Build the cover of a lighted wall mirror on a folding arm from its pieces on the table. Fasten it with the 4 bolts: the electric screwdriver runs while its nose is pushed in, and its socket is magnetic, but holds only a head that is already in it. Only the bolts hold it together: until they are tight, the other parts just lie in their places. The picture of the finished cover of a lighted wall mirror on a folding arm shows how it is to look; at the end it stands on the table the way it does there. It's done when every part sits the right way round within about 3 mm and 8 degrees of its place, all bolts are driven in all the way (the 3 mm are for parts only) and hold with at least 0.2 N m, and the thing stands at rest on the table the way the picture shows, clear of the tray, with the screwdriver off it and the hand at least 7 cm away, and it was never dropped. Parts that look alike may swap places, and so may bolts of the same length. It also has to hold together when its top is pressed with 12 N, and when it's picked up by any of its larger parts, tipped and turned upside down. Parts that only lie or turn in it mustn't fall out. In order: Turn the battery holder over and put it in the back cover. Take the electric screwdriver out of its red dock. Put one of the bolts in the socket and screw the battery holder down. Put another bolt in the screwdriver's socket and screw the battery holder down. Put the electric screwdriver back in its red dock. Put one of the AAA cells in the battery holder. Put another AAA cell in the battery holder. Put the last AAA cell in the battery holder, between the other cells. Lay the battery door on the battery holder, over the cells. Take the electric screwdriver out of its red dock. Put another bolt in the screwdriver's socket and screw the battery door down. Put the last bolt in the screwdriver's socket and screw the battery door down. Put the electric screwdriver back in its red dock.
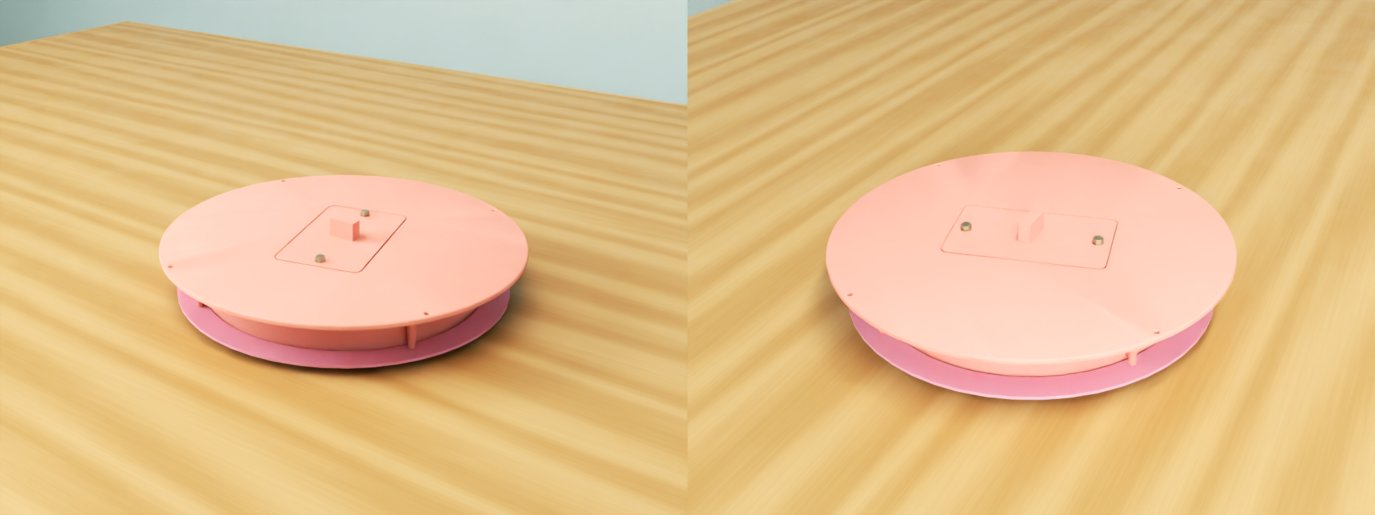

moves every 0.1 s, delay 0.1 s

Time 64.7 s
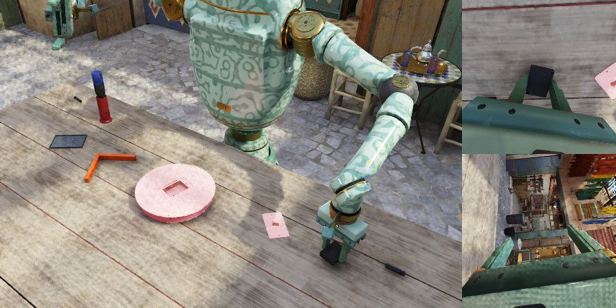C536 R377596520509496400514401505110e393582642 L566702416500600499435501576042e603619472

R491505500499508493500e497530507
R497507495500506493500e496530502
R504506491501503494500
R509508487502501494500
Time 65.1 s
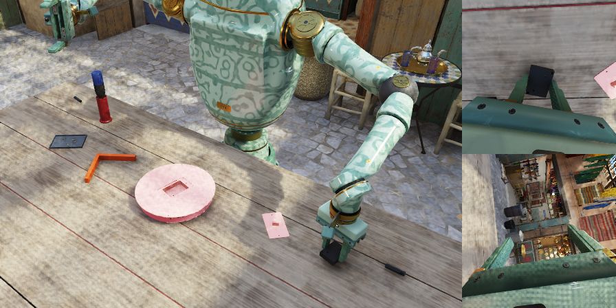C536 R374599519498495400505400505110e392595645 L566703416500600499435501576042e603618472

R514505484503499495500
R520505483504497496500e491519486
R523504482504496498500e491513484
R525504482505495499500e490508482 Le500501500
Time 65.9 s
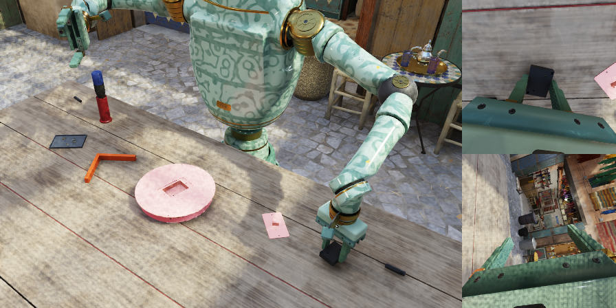C536 R392604504509508401499400492110e384607632 L566702416500600499435501576042e603618472

R524501490505494504500e494494484
R521502492505495504500
R518501494505496504500e496493489
R515502496504496503500
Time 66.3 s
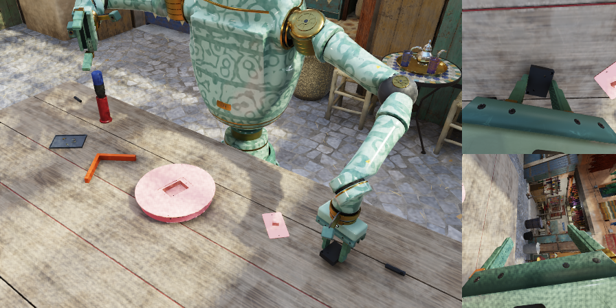C536 R402604500516517403506401484110e382605625 L566702416500600499435501576042e603618472

R512501497503497503500
R508501498502498502500
R505500499501499501500e499495497
hold
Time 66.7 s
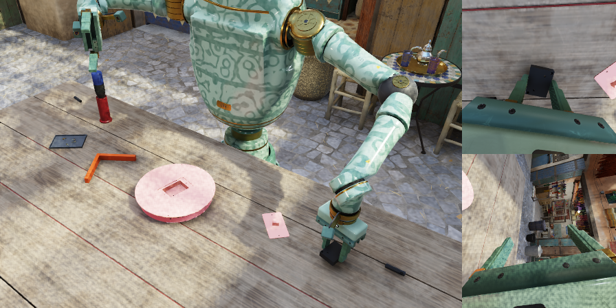C536 R407605498519521404510402480110e381604622 L566702416500600499435501576042e603618472

hold
hold
hold
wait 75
R503500500501499500487 L500497501
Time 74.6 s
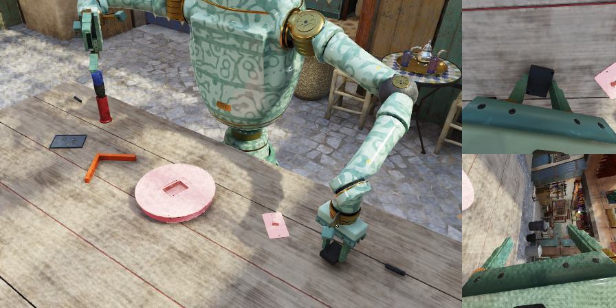C536 R407605498519522404510403480110e381603621 L566702416500600499435501576042e603619472

R508502500501496500500 L500491501
R515506499500491499460 L500482501
R526510497501484498461 L498468502
R535513495501478497460 L498457502
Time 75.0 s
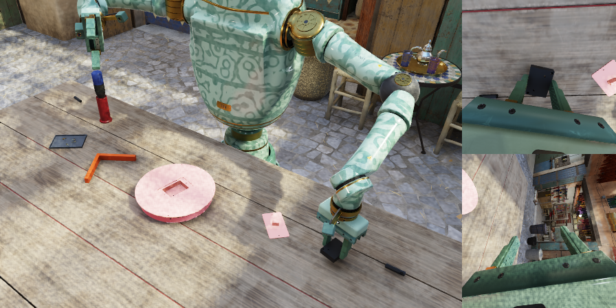C536 R412607498529522407511403480059e380603619 L565697417500600499435501576042e605615473

R541516495499475496466 L498451501
R545517496496473494487 L497449501
R547516496492472492500 L496449501
R545513497490475491500e509557464 L496450501
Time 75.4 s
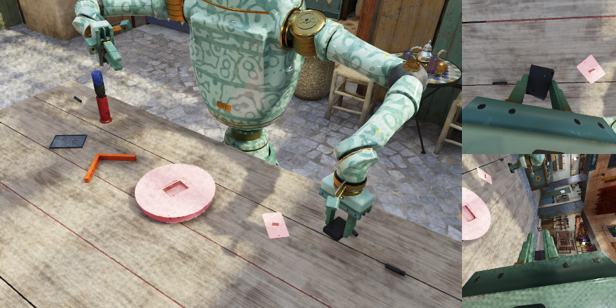C536 R428613496558519421511402485017e379612610 L565678417500600498435502576042e608611475

R540512497491480491500e515557467 L496448501
R533511498494486493500e516546474 L497447501
R523508499497492497500 L499447502
R513505499e506513492 L499448503
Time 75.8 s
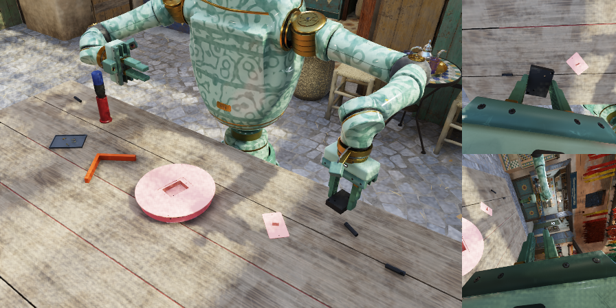C536 R445619494581502441501400499017e384634597 L563656417500600498435501576042e608607475

L495448505502499501500
R502500500500500500500 L487452509504499503500
L475461516506499507500
L465473524508498510500
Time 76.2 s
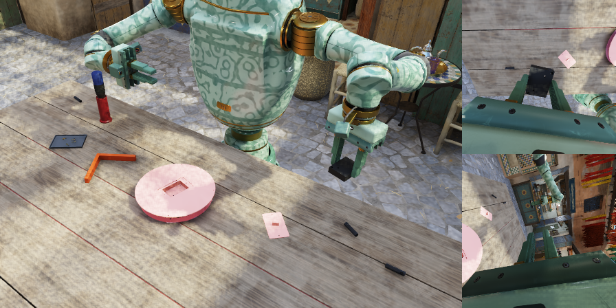C536 R448620494582501443501400500017e386637594 L560634420498600501434498575042e605603472

R500500501 L458486530511497513500
L455494532512497515500
L452498532513497516500
L451498532513497516500
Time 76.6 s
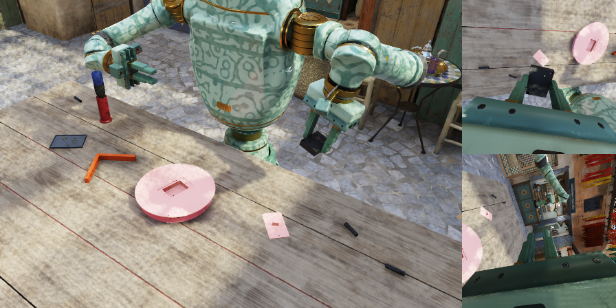C536 R448620494582501443501400500017e386637594 L544627431480597514433476571042e603602470

L453498533513497516500e498502499
L454497533513497517500
L455495533514497517500
L455495532515498517500
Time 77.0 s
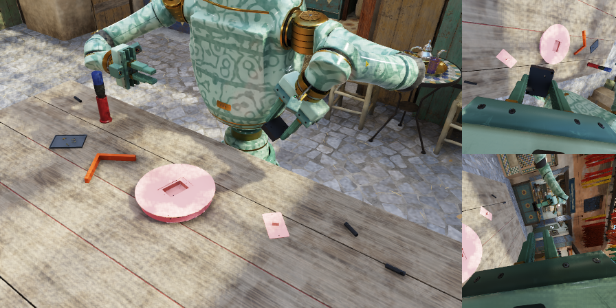C536 R448620494582501443501400500017e386637595 L521627446455584531441446560042e601604469

L453496531515498517500
L453496532515497517500
L453495533515497517500
L454495533515497517500e491513494
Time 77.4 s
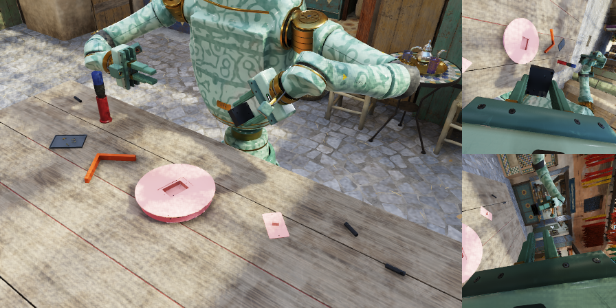C536 R448620494582501443501400500017e386637595 L504625458438566544453425546042e599608467

L455495531515498517500
L455495530515498517500
L454494530515498516500
L455495530514498515500e471535495
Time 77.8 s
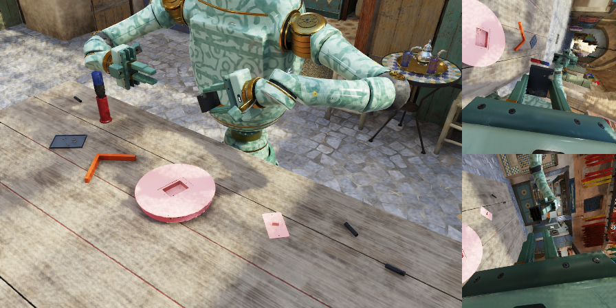C536 R448620494582501443501400500017e386638594 L484624471424538553473408527042e593615464

L455496530513499513500e466543498
L457496528512499512500
L460496526510499510500
L466496523507499507500
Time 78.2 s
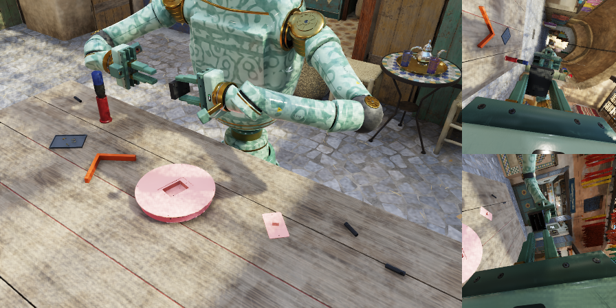C536 R448620494582501443501400500017e386637594 L465622484419512557491401508042e579630462

L476497518505499505500
L487498512503499503500
L495499506
hold
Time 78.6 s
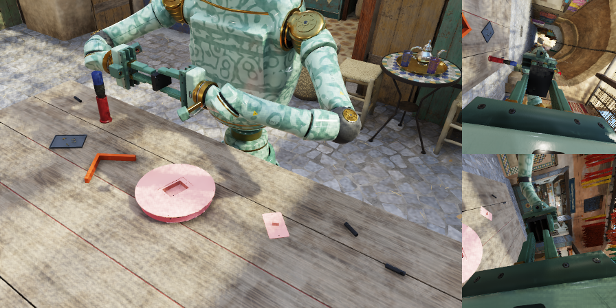C536 R448620494582501443501400500017e386637594 L454621491418501557499400501042e569637463

hold
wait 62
R501499500
R503499499499500500500
R504499498
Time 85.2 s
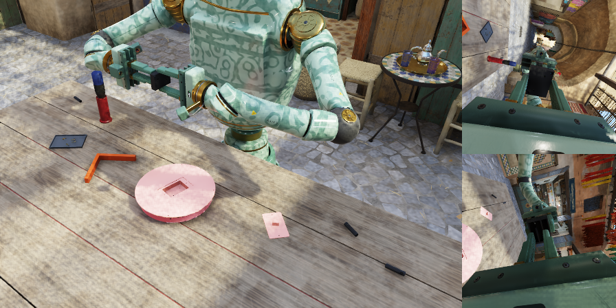C536 R448620494582501443501400500017e386637594 L453621492418501557500400500042e569637463

R504498497499501500500
R504498497
R505498498
R505499498
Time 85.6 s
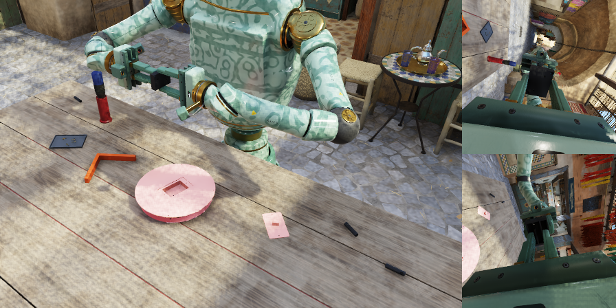C536 R450620492582500443501400501017e386638593 L453621492418501557500400500042e569637463

R505499497
R504499497
R504499497
hold
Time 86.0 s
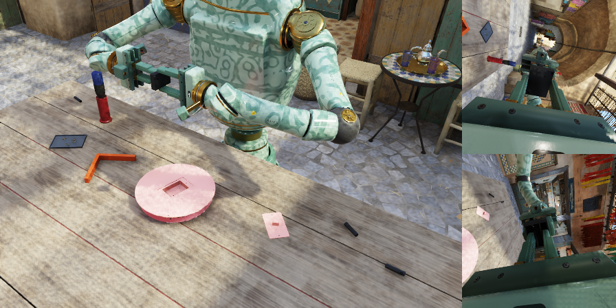C536 R452619491582500443501400501017e387638591 L454621492418501557500400500042e569637463

hold
hold
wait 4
R501500500500500500491
R501500500500500500491
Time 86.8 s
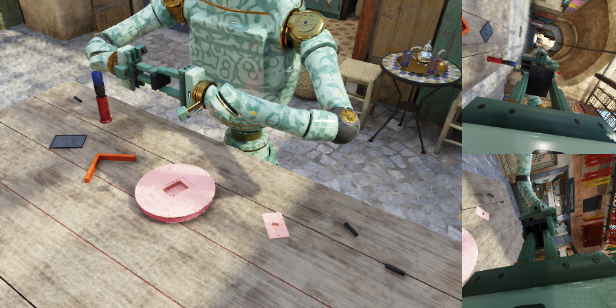C536 R453619491582500443501400501017e387638590 L454621492418500557500400500042e569637463

R501499500500500500492
R501499500500500500492
R501499500500500500492
R500499501500500500492
hold
hold
R501499500
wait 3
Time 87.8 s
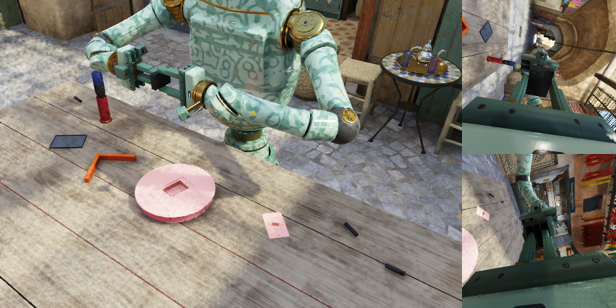C536 R453620491582500442501400501015e387638590 L454621492418500557500400500042e569637463

hold
hold
hold
hold
L500500500500500500520
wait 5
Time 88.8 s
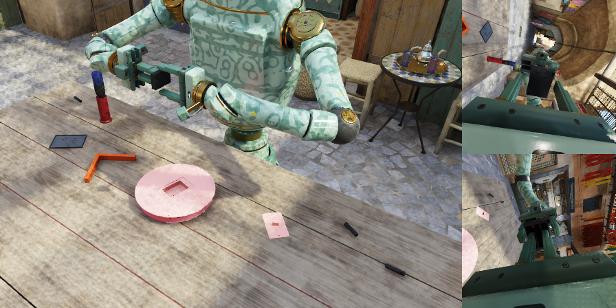C536 R453619491582500442501400501015e387638590 L453621491418500557500400500062e569637463

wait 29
L504500498
L510500495
R497500503 L518500490
R492500506 L524500485e519507508
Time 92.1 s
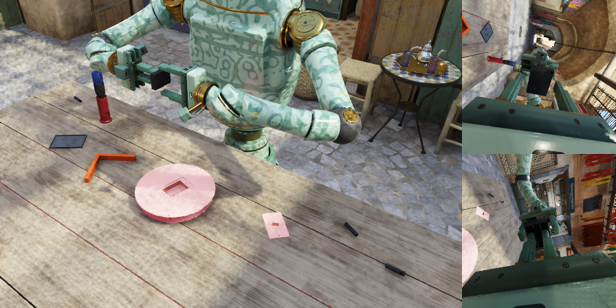C536 R453619491582500442501400501015e387638590 L455621490418500557500400500062e571637463

R486503510501500502500 L528503482495501498500e521505508
R482509513503500504500 L531509480489502494500
R490523505509500509500 L533515482482503490500
R503539493516501516500 L533519484475504486500
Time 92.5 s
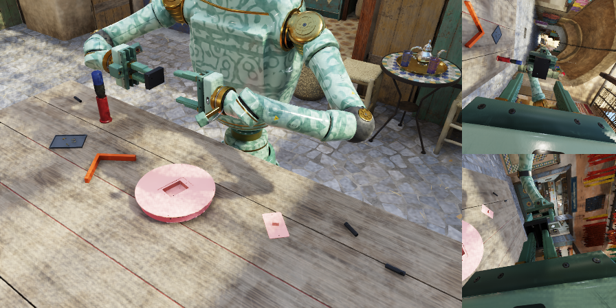C536 R447621494582504442504400499015e385636596 L467623483419508557495400508062e580637466

R510548485521501521500 L534522483471505484500
R511550483522502523500 L535524482471506483500
R510550485521503523500 L535523482471508482500
R510550487520503523500 L536520481472509482500
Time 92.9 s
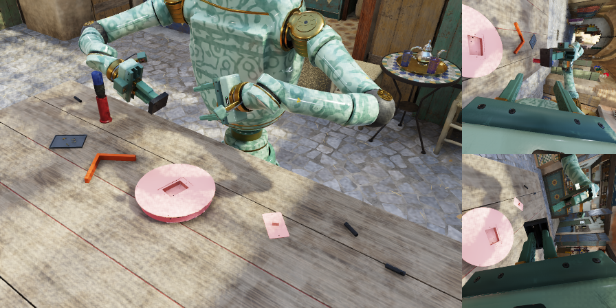C536 R450641489575540448530409473015e383626586 L482632475428547551476414546062e589624464

R510549488520503523500e510475453 L536520480473511481500
R509548488520503523500 L536520480474512480500
R508548487520504523500 L536519479475513479500
R509547487519504523500 L537518479476514479500
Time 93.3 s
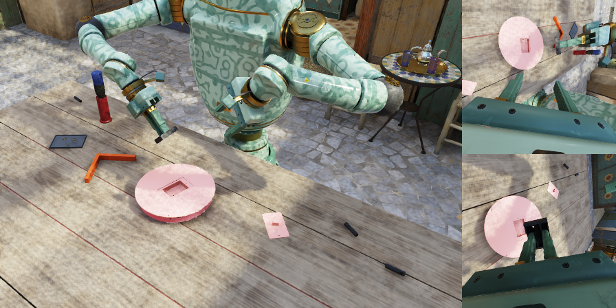C536 R454663483553576463555436447015e387617567 L497640467453581534467447578062e590616463

R510546486519504523500 L538517480477514479500
R510544486518505524500 L538516480478514478500
R508541488516504522500 L531513483482512481500
R506537490514503518500 L521509488488509486500
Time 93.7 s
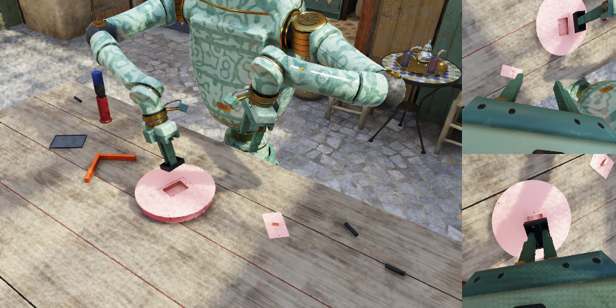C536 R458684477521597485567475430015e405612543 L513648458486599510474487596062e590612462

R505529495509503512500 L511504494493505492500
R503519499504501507500
R502510501502500502500
R501503501 L500500501
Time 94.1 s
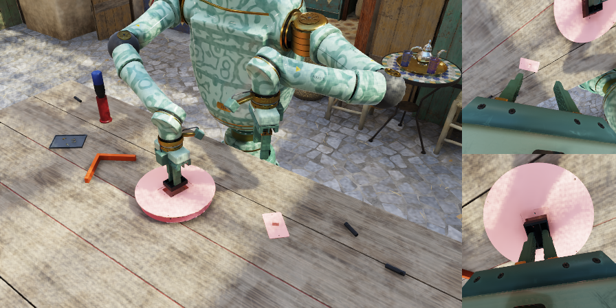C536 R459697474500600499567499426015e422616532 L519650455499600499481501598062e589611462

hold
R501500501
hold
hold
hold
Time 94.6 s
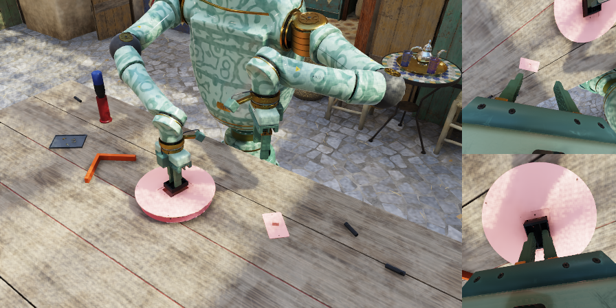C536 R459698474500600500567500426015e422617532 L519650455500600499481501598062e589611462

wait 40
R500500500
R500502500
R500504500499500500500
R500505500
R500506500
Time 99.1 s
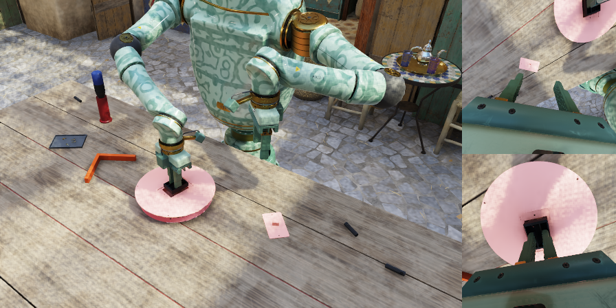C536 R459699474500600499567499426015e423618532 L519650455500600499481501598062e589611462

R500506501
R500505501
R500505501
R500505501
